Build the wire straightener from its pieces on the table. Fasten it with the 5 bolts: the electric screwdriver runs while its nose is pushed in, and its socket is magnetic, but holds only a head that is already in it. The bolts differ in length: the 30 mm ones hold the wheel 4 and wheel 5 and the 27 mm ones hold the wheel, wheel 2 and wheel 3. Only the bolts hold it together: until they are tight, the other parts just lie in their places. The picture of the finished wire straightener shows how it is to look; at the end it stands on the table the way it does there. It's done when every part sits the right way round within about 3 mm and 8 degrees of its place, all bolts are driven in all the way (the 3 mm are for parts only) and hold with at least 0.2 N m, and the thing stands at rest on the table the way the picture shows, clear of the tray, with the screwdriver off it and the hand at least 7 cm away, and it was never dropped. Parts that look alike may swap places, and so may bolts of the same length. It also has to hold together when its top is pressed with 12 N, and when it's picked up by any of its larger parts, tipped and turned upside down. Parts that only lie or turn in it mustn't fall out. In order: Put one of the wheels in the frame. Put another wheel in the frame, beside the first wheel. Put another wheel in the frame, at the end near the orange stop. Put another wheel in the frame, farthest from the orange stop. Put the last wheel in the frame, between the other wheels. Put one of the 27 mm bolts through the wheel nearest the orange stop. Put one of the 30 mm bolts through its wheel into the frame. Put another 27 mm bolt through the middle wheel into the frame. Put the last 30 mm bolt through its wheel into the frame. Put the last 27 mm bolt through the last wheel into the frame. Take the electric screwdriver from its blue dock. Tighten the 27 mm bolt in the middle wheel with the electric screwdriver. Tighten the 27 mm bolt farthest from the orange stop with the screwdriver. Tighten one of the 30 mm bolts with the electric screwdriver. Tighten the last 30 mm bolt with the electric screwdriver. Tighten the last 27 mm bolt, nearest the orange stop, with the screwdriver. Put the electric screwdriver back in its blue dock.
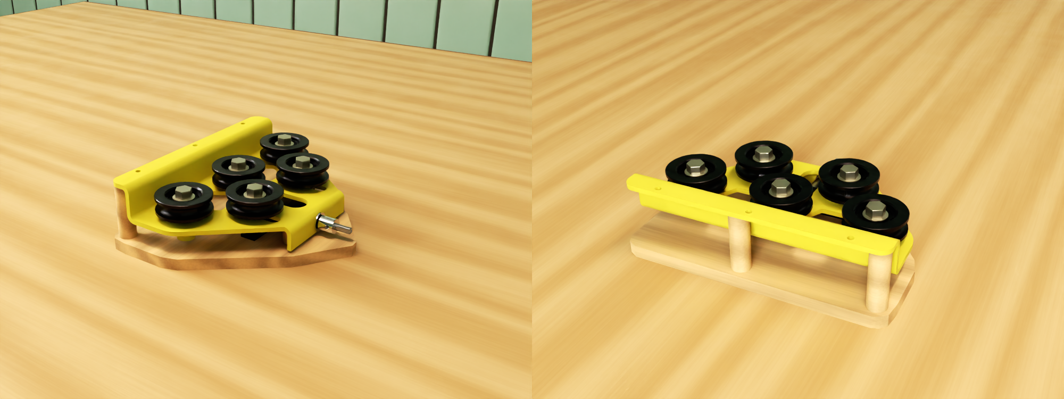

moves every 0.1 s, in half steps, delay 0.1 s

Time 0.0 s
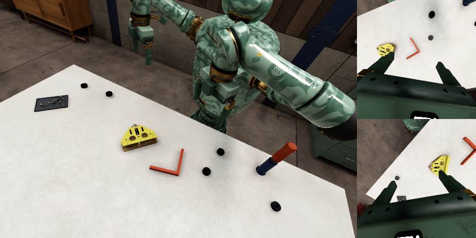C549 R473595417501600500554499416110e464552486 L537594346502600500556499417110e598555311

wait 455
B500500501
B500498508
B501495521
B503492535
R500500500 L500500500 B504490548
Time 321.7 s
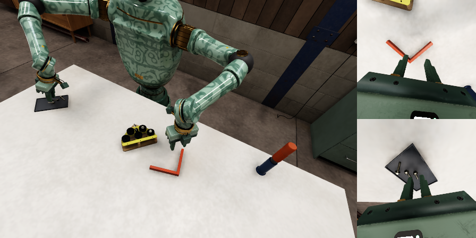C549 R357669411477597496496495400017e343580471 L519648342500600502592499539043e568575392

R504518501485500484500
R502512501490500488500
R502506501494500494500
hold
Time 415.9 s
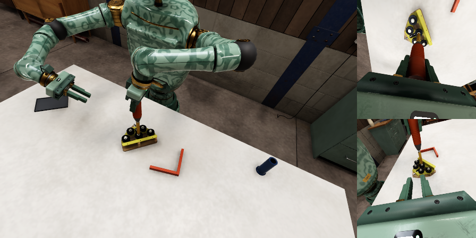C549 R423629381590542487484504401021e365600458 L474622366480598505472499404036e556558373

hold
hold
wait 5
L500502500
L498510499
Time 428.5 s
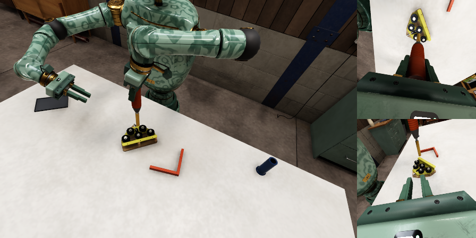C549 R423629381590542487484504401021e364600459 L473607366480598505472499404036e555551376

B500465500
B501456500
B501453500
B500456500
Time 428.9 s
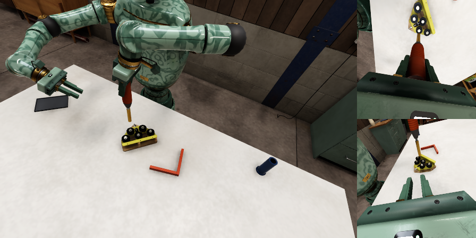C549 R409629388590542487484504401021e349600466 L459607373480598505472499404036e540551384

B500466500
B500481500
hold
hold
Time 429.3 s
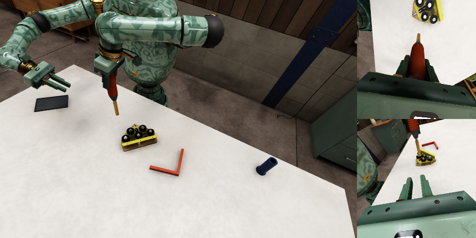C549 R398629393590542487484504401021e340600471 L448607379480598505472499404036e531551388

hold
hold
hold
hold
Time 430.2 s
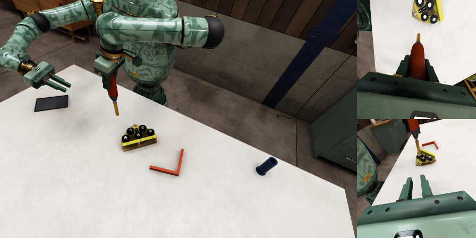C549 R398629393590542487484504401021e341600471 L449607378480598505472499404036e531551388

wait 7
L504494495
L515484476
L526482452
L538500431
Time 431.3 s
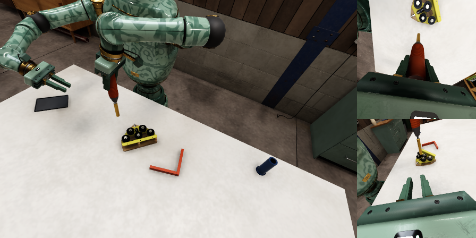C549 R398629393590542487484504401021e341600471 L451605373480598505472499404036e533550388

L540522425
L530540447
L516548474e508530490
L505546493
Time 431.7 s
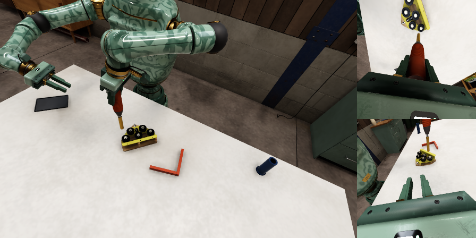C549 R398629393590542487484504401021e340600471 L457613361480598505472499404036e535555387

L500538500
L499518502
hold
hold
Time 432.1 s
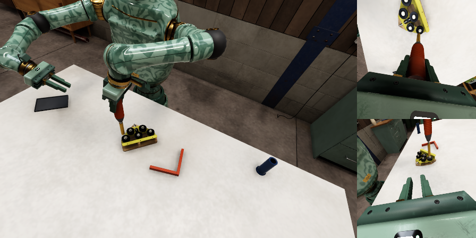C549 R398629393590542487484504401021e340600471 L457619361480598505472499404036e535558386

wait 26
L502498501
L510504495
L519510490
L515512493
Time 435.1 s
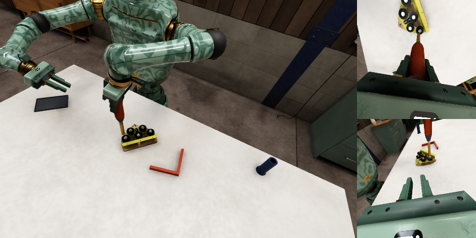C549 R398629393590542487484504401021e340600471 L458620360480598505472499404036e536559386

L507510498
hold
hold
hold
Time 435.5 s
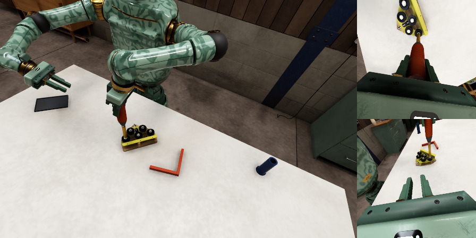C549 R398629393590542487484504401021e340600471 L460622359480598505472499404036e537559386

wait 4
L501498503
L501506503
L501512503
L501512503
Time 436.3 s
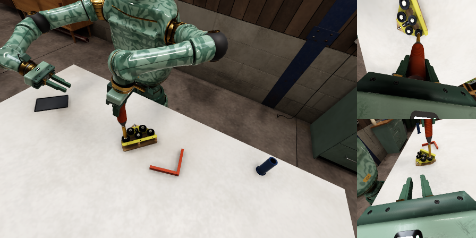C549 R398629393590542487484504401021e340600471 L460623360480598505472499404036e537560386

L501512503500500500500
hold
L501504503
L501504503
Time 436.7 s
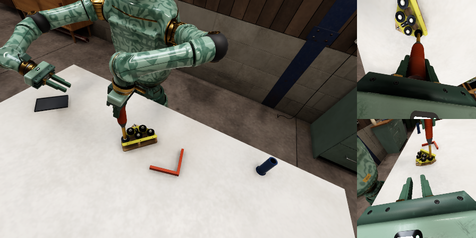C549 R398629393590542487484504401021e340600471 L460624359479598503472497404036e537560386

L502506505
L502508507
hold
hold
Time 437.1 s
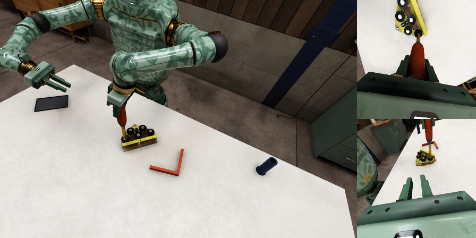C549 R398629393590542487484504401021e340600471 L460624360479598503472497404036e538560386

L502506505
hold
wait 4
L502496505
L502480505
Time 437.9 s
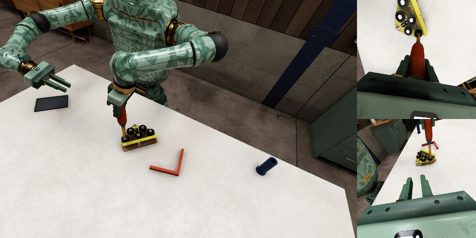C549 R398629393590542487484504401021e340600471 L460624360479598503472497404036e538560386

L502464505
L501446503
L494452504
L483474507
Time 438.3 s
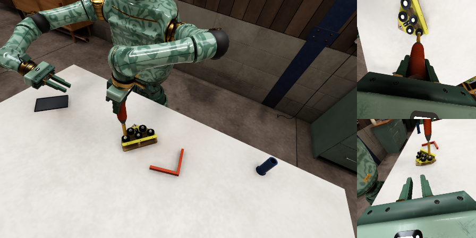C549 R398629393590542487484504401021e340600471 L460617360480598505472499404036e537556387

L483490505
hold
L499496502
hold
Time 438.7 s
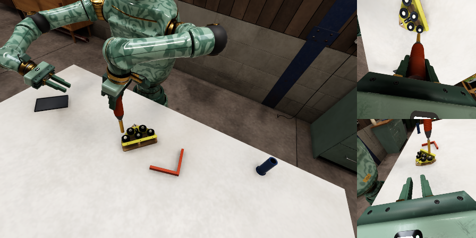C549 R398629393590542487484504401021e340600471 L457615361480598505472499404036e535555387

hold
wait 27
L502498501
L506506500
L511514498
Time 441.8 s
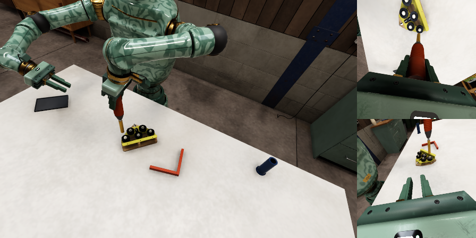C549 R398629393590542487484504401021e340600471 L457615361480598505472499404036e535556387

L514514496
L512512496
hold
hold
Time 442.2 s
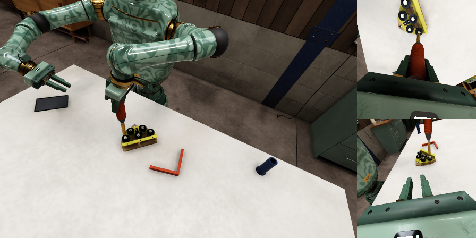C549 R398629393590542487484504401021e340600471 L460619360480598505472499404036e537557387

hold
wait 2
L500502500
L500508500e499512496
L501510503
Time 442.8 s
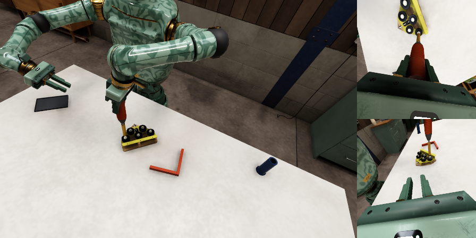C549 R398629393590542487484504401021e340600471 L460620360480598505472499404036e537558386

L501510503
L501506503
hold
hold
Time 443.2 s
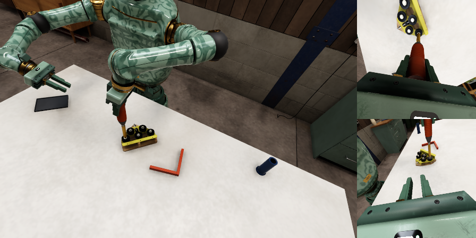C549 R398629393590542487484504401021e340600471 L460622360480598505472499404036e537559386

L500496500
hold
hold
hold
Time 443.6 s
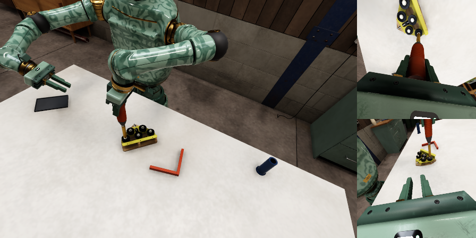C549 R398629393590542487484504401021e340600471 L460622360480598505472499404036e537559386

hold
L501500503
L501508503
L501512503
L502510501
L500508500
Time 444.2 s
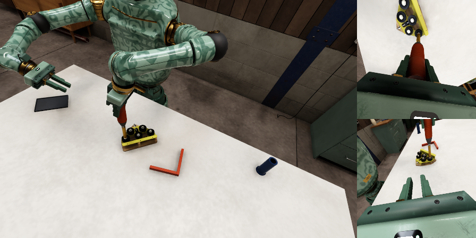C549 R398629393590542487484504401021e340600471 L460624360480598505472499404036e537560386

L500508500
hold
L501504503
L501506503
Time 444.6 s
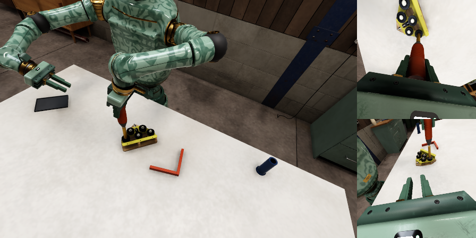C549 R398629393590542487484504401021e340600471 L460625360480598505472499404036e537560386

L501506503
L501506503
hold
hold
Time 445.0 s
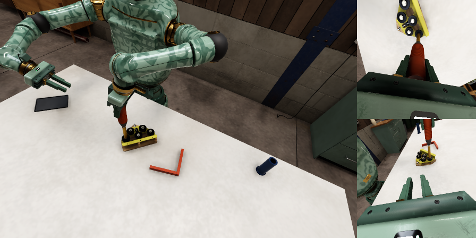C549 R398629393590542487484504401021e340600471 L460625360480598504472498404036e537560386

hold
hold
hold
hold
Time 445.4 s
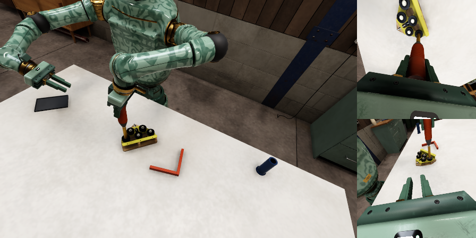C549 R398629393590542487484504401021e340600471 L460625360480598504472498404036e537560386

L502506501
L502508501
L502508501
L499510502
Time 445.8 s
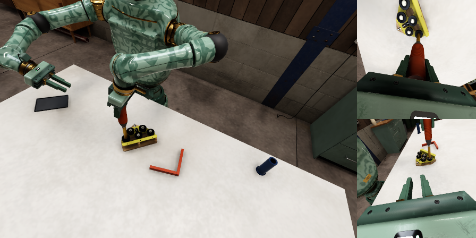C549 R398629393590542487484504401021e340600471 L460626360480598504472498404036e537561386

hold
L500508500
L502510501
hold
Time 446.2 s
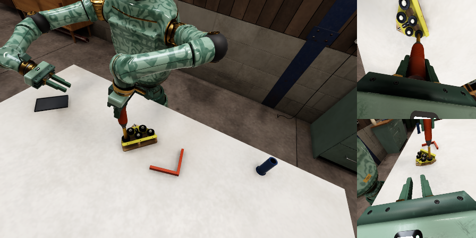C549 R398629393590542487484504401021e340600471 L460626360480598504472499404036e537561386

L502510501
L500510500
hold
L499512502
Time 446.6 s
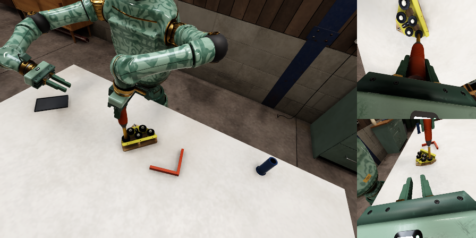C549 R398629393590542487484504401021e340600471 L460627360480598504472498404036e537561386

hold
hold
L502510501
L502510501
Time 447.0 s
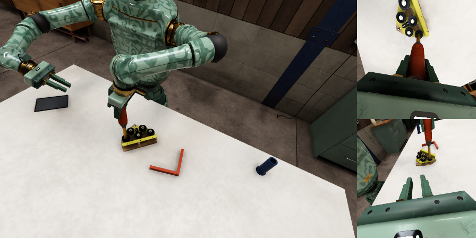C549 R398629393590542487484504401021e340600471 L460627361480598504472498404036e537561386

L502512501
hold
hold
hold
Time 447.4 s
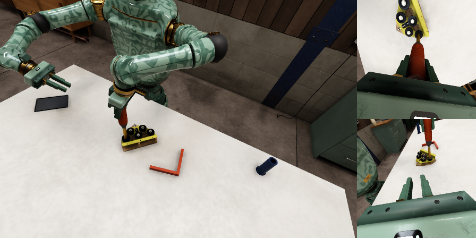C549 R398629393590542487484504401021e340600471 L460627360479598504473498404036e537561386

hold
hold
hold
L500508500
L499490502
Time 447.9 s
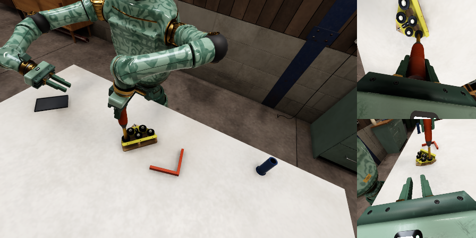C549 R398629393590542487484504401021e340600471 L460627360480598504472498404036e537561386

L501466503
L503456522
L503456546
L503474558
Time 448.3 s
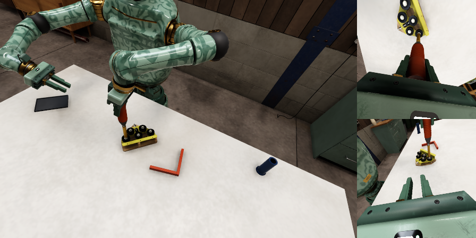C549 R398629393590542487484504401021e340600471 L460621363480598504472498404036e539557388

L502492554
L502500535
hold
hold
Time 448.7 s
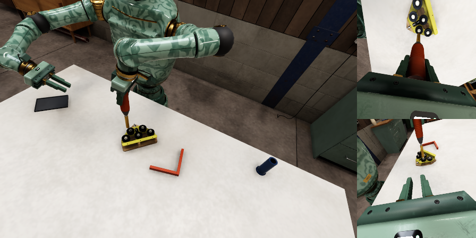C549 R398629393590542487484504401021e340600471 L461620372480598504472498404036e541556389

hold
hold
hold
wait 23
L511500500e509510499
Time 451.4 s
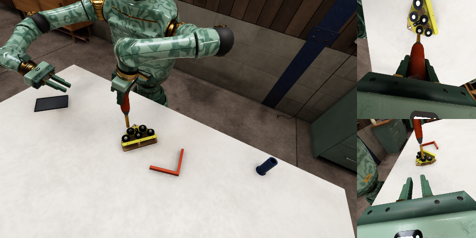C549 R398629393590542487484504401021e340600471 L461620372480598505472499404036e541556389

L520506497
L518510496
L509510499
hold
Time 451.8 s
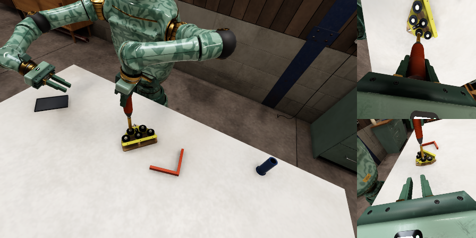C549 R398629393590542487484504401021e340600471 L464622371479598505472499404036e544558389

L499498502
hold
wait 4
L501498503
L499504502
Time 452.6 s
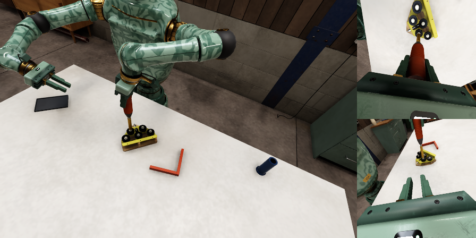C549 R398629393590542487484504401021e340600471 L464622371480598505472499404036e544558389

L499512502
L501512503
L502510501
hold
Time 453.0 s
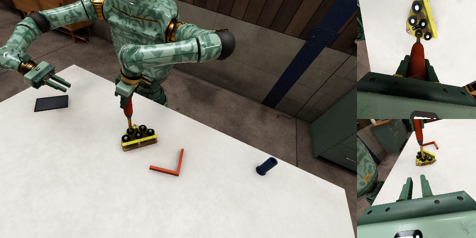C549 R398629393590542487484504401021e340600471 L464624371480598504472498404036e544559389

hold
hold
L501506503
hold
